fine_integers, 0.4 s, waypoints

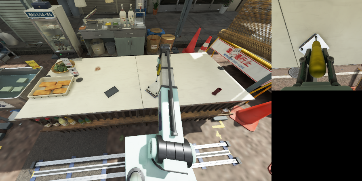R 763 -158 231, 1 -3 -100, -1 -100 3, 35. Base. Head -5 52. Camera 30 163 852, 61 -6 -79, -9 -100 0
76309,-15769,23102,31156,-121,203,3497,0,0,0,-940,9155

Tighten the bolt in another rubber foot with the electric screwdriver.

76573,-16070,23080,31273,-120,-72,0,0,15,0,-950,9153
